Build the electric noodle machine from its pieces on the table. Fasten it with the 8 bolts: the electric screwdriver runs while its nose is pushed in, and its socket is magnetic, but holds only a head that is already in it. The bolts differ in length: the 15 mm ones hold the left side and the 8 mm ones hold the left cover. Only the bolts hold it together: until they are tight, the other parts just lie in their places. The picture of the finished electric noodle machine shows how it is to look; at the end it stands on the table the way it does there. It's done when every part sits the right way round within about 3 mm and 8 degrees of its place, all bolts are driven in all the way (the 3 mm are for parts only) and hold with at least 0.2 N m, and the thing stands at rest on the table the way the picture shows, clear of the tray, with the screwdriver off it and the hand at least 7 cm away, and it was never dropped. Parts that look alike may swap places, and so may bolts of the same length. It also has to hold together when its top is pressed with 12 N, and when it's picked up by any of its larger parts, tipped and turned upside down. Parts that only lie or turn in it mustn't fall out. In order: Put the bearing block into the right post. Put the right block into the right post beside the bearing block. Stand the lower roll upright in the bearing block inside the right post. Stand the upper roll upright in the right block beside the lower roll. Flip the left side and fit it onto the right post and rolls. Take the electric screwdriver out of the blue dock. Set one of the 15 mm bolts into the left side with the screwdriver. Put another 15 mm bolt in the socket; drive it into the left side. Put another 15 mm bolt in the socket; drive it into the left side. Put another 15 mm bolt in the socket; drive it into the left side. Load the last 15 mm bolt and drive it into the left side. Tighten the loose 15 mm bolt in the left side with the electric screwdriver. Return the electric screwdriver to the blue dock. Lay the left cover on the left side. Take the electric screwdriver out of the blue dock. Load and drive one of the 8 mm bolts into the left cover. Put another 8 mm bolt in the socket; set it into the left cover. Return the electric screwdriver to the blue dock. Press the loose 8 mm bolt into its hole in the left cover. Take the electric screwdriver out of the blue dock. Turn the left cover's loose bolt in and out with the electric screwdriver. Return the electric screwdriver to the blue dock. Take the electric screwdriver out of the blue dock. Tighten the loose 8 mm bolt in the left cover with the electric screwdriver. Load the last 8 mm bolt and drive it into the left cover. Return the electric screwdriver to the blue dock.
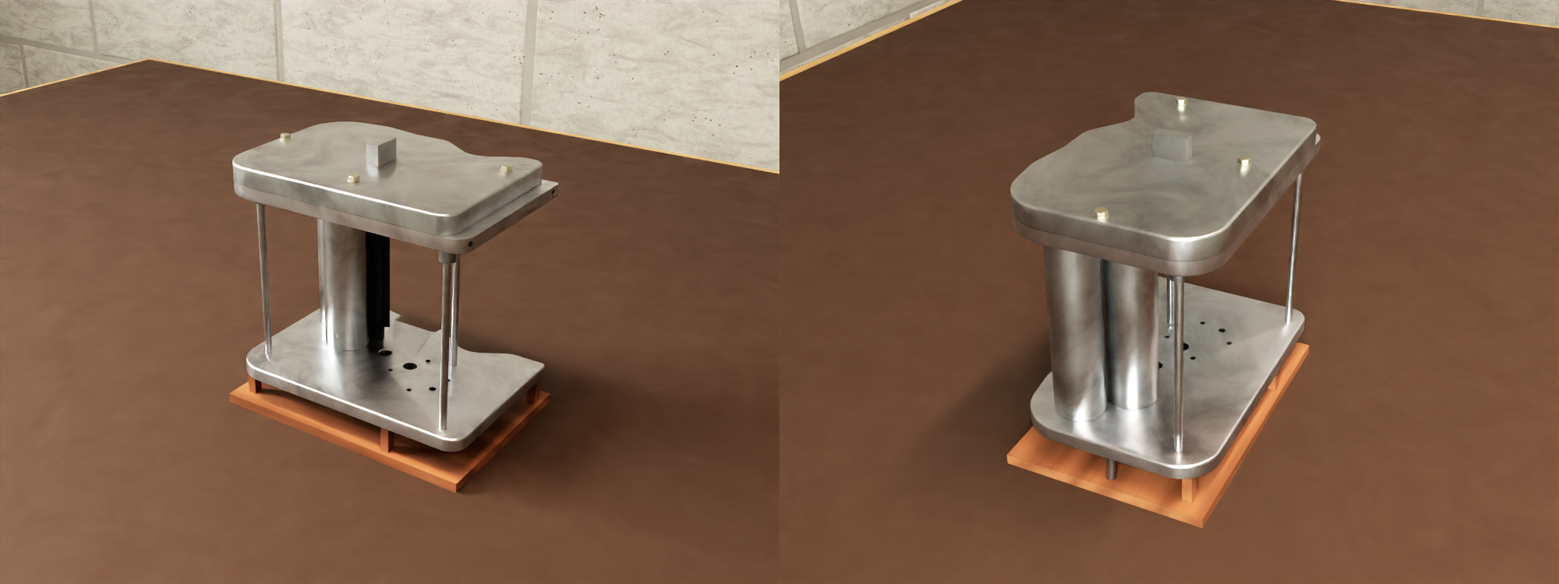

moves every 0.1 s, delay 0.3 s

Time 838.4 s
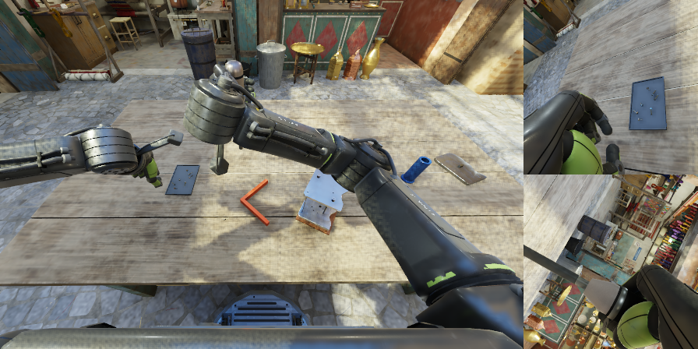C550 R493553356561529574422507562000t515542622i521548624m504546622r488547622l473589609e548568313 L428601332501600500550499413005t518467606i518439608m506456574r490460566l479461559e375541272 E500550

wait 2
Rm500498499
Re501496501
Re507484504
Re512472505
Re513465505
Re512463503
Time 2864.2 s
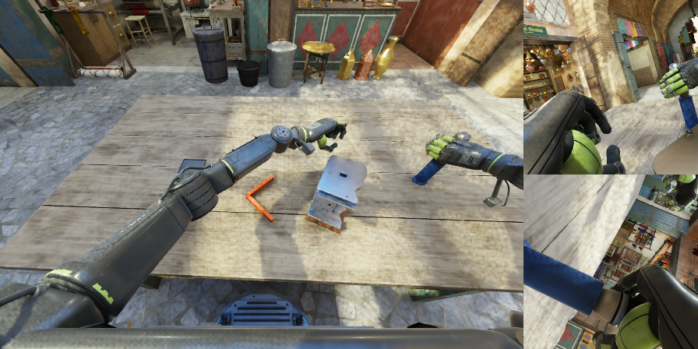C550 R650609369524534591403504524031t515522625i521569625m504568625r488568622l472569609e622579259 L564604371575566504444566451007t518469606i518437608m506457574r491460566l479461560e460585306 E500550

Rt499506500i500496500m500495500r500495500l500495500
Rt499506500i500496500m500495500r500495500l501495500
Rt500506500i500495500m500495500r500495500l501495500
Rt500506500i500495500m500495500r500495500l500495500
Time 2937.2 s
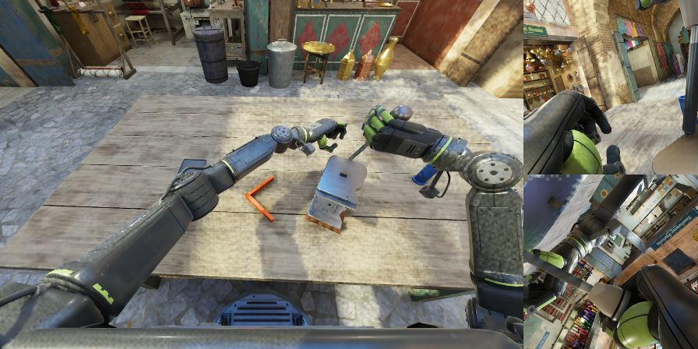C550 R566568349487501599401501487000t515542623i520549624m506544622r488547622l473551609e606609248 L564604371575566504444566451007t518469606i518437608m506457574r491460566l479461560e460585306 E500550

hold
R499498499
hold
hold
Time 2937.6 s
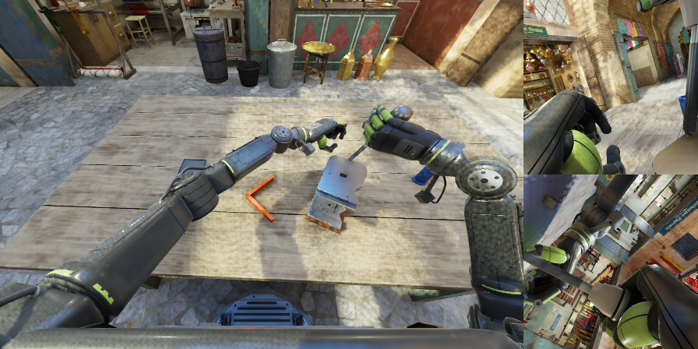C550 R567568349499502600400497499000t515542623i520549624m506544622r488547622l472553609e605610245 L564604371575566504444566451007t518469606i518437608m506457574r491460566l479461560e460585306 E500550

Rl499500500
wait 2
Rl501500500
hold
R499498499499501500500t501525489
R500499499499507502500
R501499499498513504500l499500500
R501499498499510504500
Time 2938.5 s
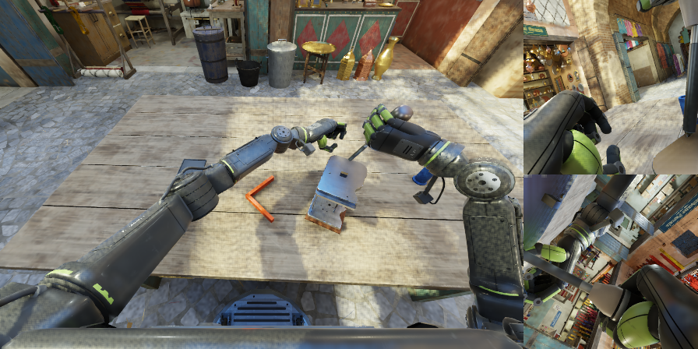C550 R567568349500502600400496500000t515542623i520549624m506544622r488547622l472553609e605610245 L564604371575566504444566451007t518469606i518437608m506457574r491460566l479461560e460585306 E500550

R500498499500504502500i498479488
Rt501525488
Rl501499500
Ri498480489
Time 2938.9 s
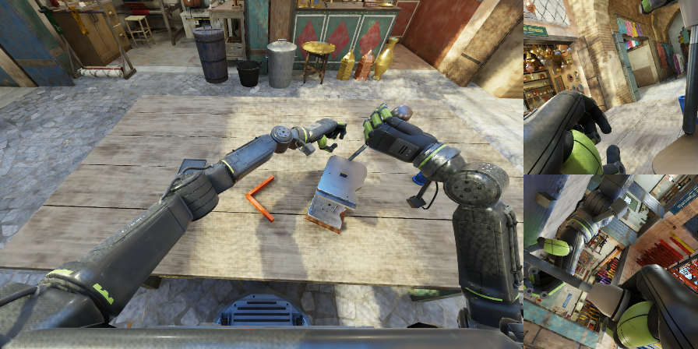C550 R569568349513503599401492513000t515541623i520549623m506544622r488547622l472553609e602613244 L564604371575566504444566451007t518469606i518437608m506457574r491460566l479461560e460585306 E500550

hold
Rt501524489
Ri498479488
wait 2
R499499499499501500500
R500499498498507502500
R502499498498513504500
R501499499499511504500l499500500
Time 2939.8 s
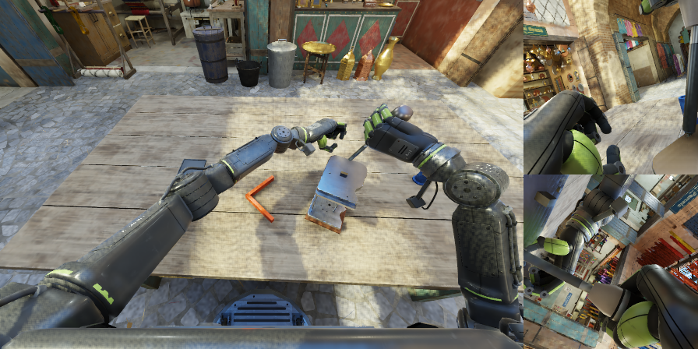C550 R569568349513503599401492513000t515542623i521549624m506544622r488547622l472553609e602613244 L564604371575566504444566451007t518469606i518437608m506457574r491460566l479461560e460585306 E500550

hold
hold
Rl501499500
hold
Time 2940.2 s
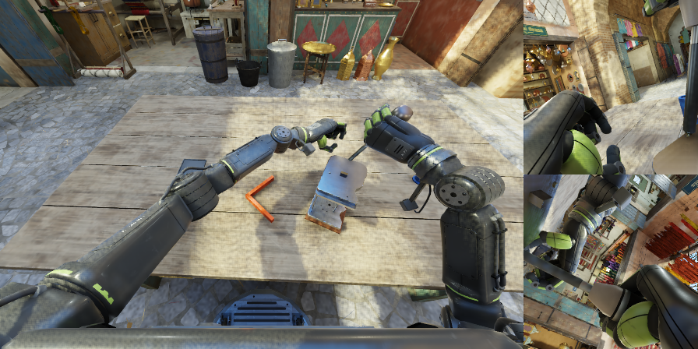C550 R570568349525505597404489526000t515542623i521549624m506544622r488547622l472553609e596617246 L564604371575566504444566451007t518469606i518437608m506457574r491460566l479461560e460585306 E500550

hold
hold
hold
hold
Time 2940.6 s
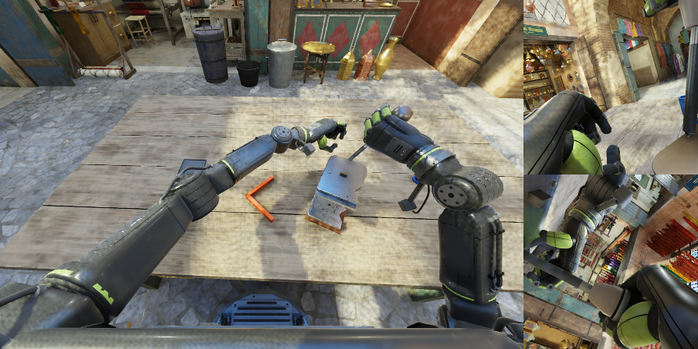C550 R570568349526505596404488527000t515542623i521549624m506544622r488547622l472553609e596617246 L564604371575566504444566451007t518469606i518437608m506457574r491460566l479461560e460585306 E500550

hold
hold
R500499498499506502500
R502500498498513505500
R501498498499511504500
R500498498
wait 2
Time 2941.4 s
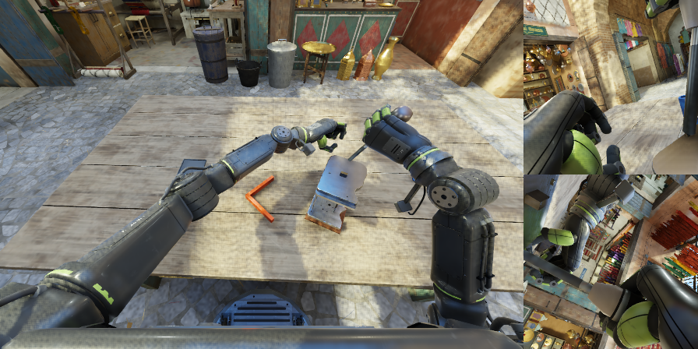C550 R571569349534507594407486535000t515542623i521549624m506544622r488547622l472552609e591620248 L564604371575566504444566451007t518469606i518437608m506457574r491460566l479461560e460585306 E500550

hold
hold
hold
hold
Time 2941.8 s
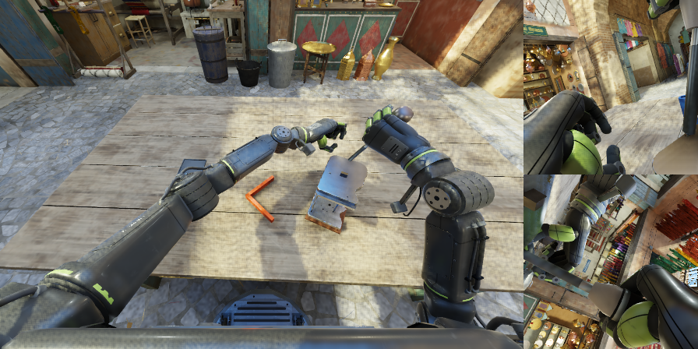C550 R572569348538508592409485539000t515542623i521549624m506544622r488547622l472552609e589621248 L564604371575566504444566451007t518469606i518437608m506457574r491460566l479461560e460585306 E500550

hold
hold
hold
hold
R498498499499500501500
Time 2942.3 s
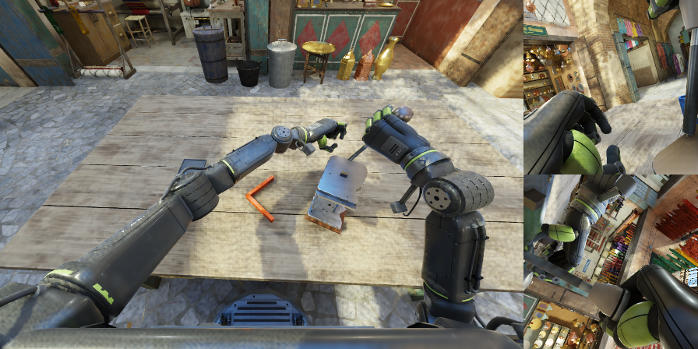C550 R572569348538508592409485539000t515542623i521549624m506544622r488547622l472552609e589621248 L564604371575566504444566451007t518469606i518437608m506457574r491460566l479461560e460585306 E500550

hold
hold
R499498498
Rl499500500
hold
hold
Rl501499500
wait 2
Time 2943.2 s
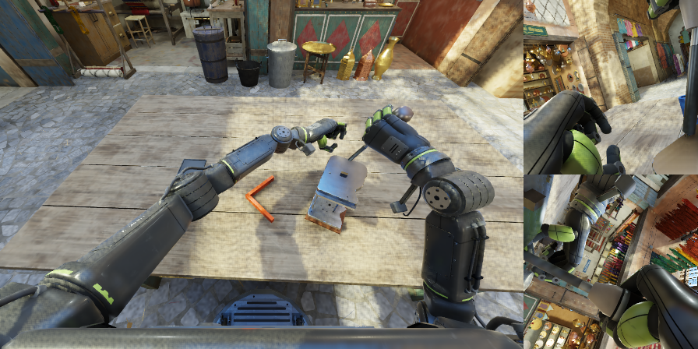C550 R572569348538508592409485539000t515542623i521549624m506544622r488547622l472552610e589621248 L564604371575566504444566451007t518469606i518437608m506457574r491460566l479461560e460585306 E500550

hold
hold
Rt502525489
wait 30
Rl500499500
hold
hold
hold
hold
hold
hold
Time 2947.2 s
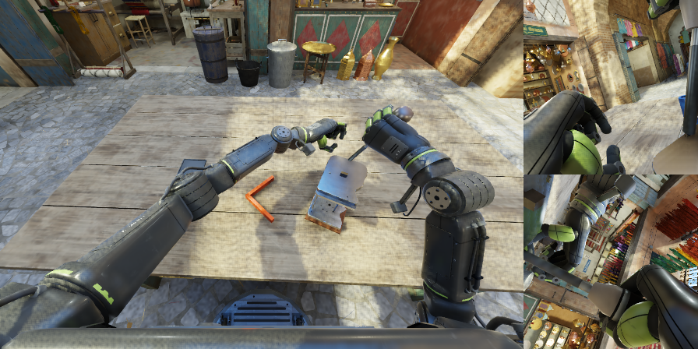C550 R572569348538508592409485539000t515541623i521549624m506544622r488547622l472552610e589621248 L564604371575566504444566451007t518469606i518437608m506457574r491460566l479461560e460585306 E500550

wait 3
Rl501499499
hold
Rl500499500
Rt502525488l499501500
hold
Rl500499500
Rl501500500
hold
Rl501499500
Rl500499500
hold
hold
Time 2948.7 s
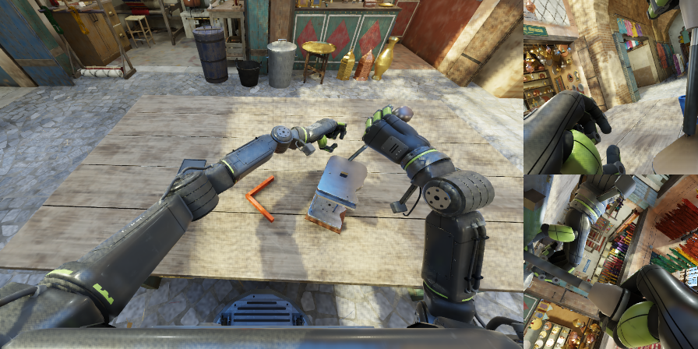C550 R572569348538508592409485539000t515542623i521549624m506544622r488547622l473552609e589621248 L564604371575566504444566451007t518469606i518437608m506457574r491460566l479461560e460585306 E500550

hold
hold
hold
hold
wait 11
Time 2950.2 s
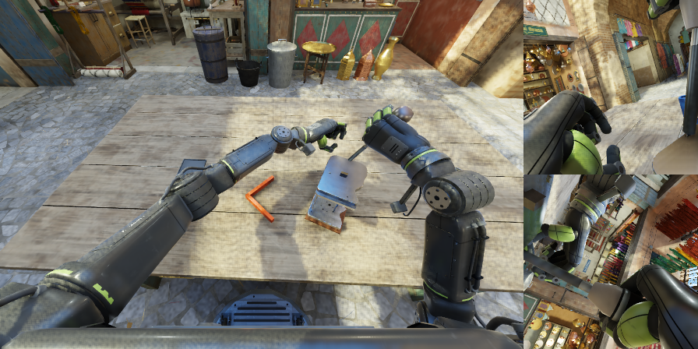C550 R572569348538508592409485539000t515542623i521549624m506544622r488547622l473552609e589621248 L564604371575566504444566451007t518469606i518437608m506457574r491460566l479461560e460585306 E500550

hold
Ri498479488
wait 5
R498498499500498500500
R497498500500493498500
R497498500500491497500
R498498499500494499500
hold
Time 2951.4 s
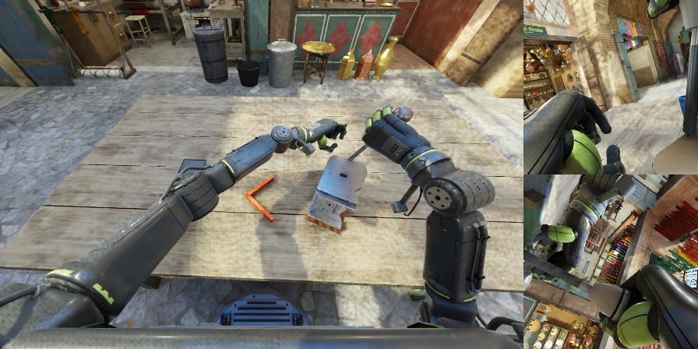C550 R571569348536507593408485536000t515542623i521549624m506544622r488547622l472552609e590621248 L564604371575566504444566451007t518469606i518437608m506457574r491460566l479461560e460585306 E500550

hold
hold
hold
hold
hold
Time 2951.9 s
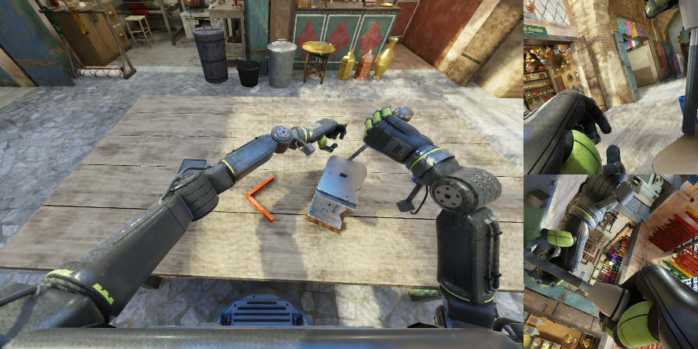C550 R571569349529506595405487530000t515542623i521549624m506544622r488547622l472552609e595618246 L564604371575566504444566451007t518469606i518437608m506457574r491460566l479461560e460585306 E500550

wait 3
R498499499500499500500
R496499499501492498500
R496498499501487496500
R498498499500490497500t503525489
hold
hold
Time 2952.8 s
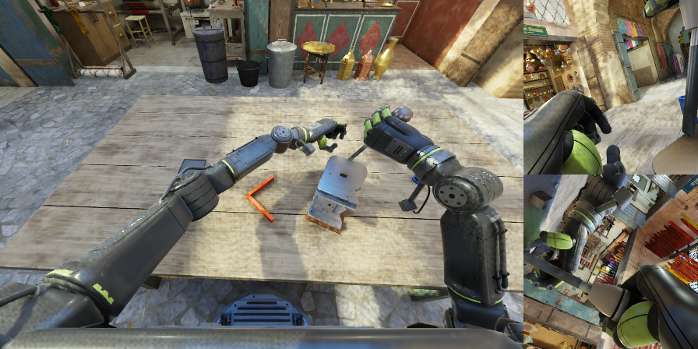C550 R570568349522504597403489522000t515542623i521549624m506544622r488547622l472552609e598616245 L564604371575566504444566451007t518469606i518437608m506457574r491460566l479461560e460585306 E500550

hold
hold
hold
hold
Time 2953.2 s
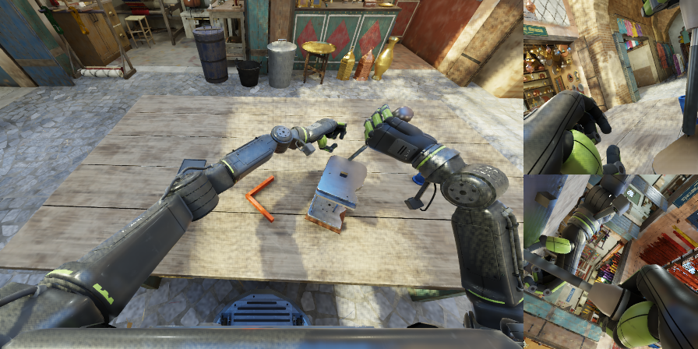C550 R569568349516504599402491517000t515541623i521549624m506544622r488547622l472552609e604612243 L564604371575566504444566451007t518469606i518437608m506457574r491460566l479461560e460585306 E500550

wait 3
R498499499500499500500
R497499499500492498500e511491498
R496499500500487496500
R498499500501490497500
hold
R498499499
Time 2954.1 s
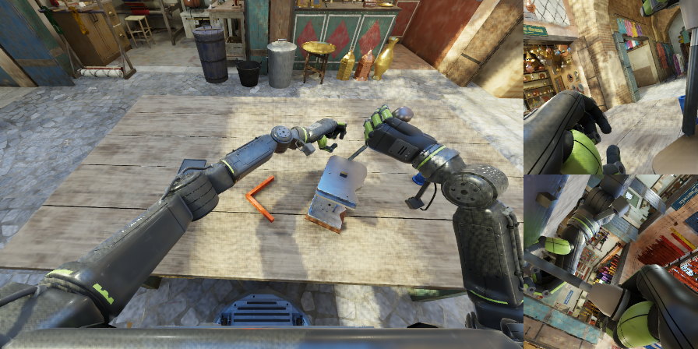C550 R569568349512503599401492512000t515541623i521549624m506544622r488547622l472552609e605610243 L564604371575566504444566451007t518469606i518437608m506457574r491460566l479461560e460585306 E500550

hold
hold
hold
hold
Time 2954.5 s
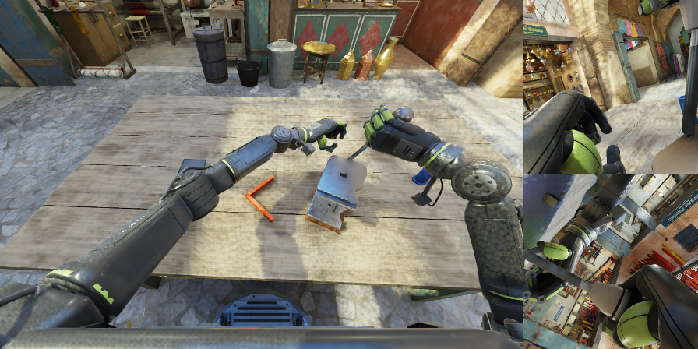C550 R568568349503502600400494503000t515541623i521549624m506544622r488547622l472552609e608608243 L564604371575566504444566451007t518469606i518437608m506457574r491460566l479461560e460585306 E500550

hold
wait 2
R499499499500499499500
R497499499500493497500
R496498499501487496500e509490504
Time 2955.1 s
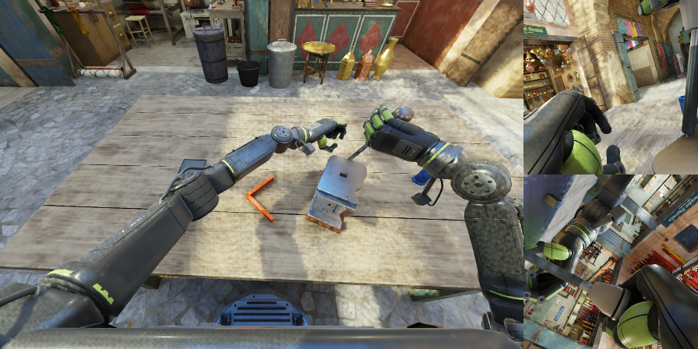C550 R568568349503502600400495503000t515541623i521549624m506544622r488547622l472552609e608608243 L564604371575566504444566451007t518469606i518437608m506457574r491460566l479461560e460585306 E500550

R497498499501490497500
hold
hold
hold
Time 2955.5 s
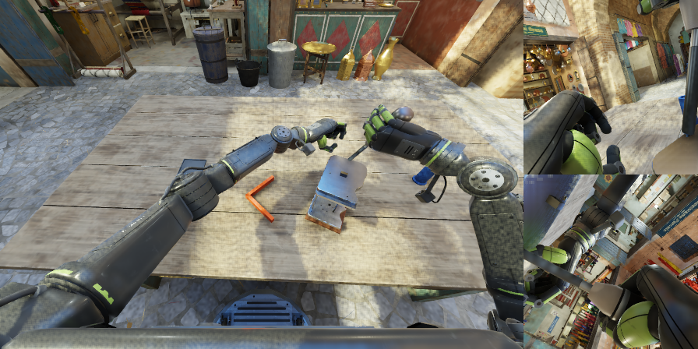C550 R567568349494501600400498494000t515541623i521549624m506544622r488547622l472552609e610605244 L564604371575566504444566451007t518469606i518437608m506457574r491460566l479461560e460585306 E500550

Rl499500500
hold
hold
Rl501499500
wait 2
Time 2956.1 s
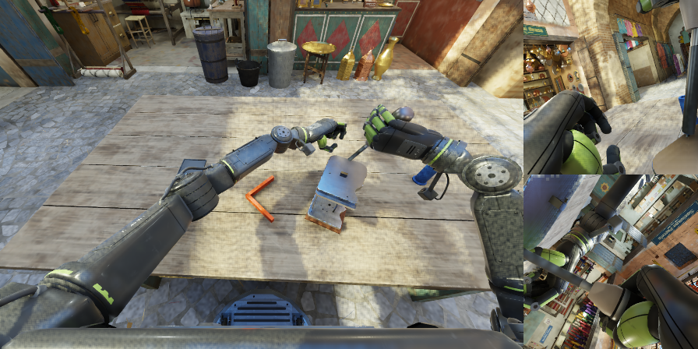C550 R567568349491501600400499491000t515541623i521549624m506544622r488547622l471552609e611605244 L564604371575566504444566451007t518469606i518437608m506457574r491460566l479461560e460585306 E500550

R499498499500498499500
R497499499500492497500t502525488
R496498499501487496500
R497498499501490497500
hold
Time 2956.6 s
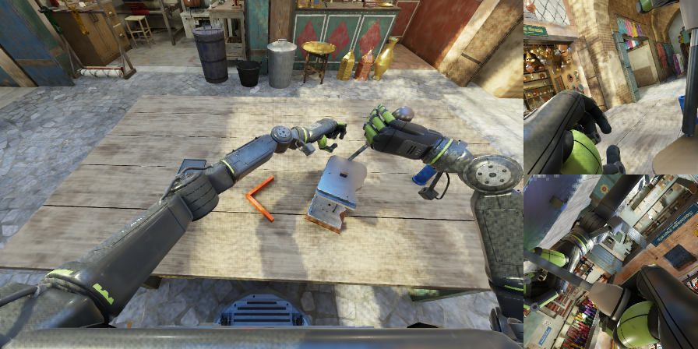C550 R567568349488501599401500488000t515541623i521549624m506544622r488547622l472551609e611605244 L564604371575566504444566451007t518469606i518437608m506457574r491460566l479461560e460585306 E500550

hold
hold
hold
hold
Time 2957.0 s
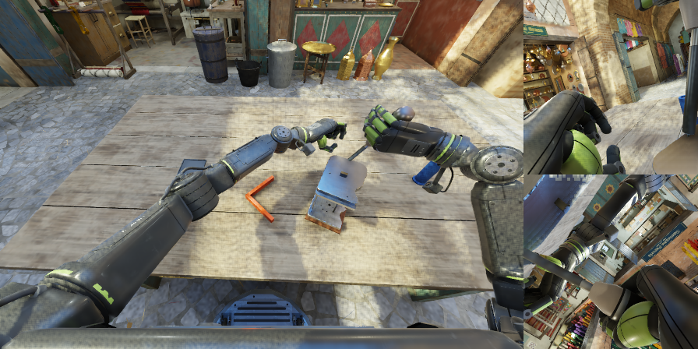C550 R565568349477500597403503477000t515542623i521549624m506544622r488547622l472551609e610604247 L564604371575566504444566451007t518469606i518437608m506457574r491460566l479461560e460585306 E500550

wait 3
Rt502524489
R498499499499499499500
R497499499500493497500
R496498498501487496500
R497498499501490497500
R498498499
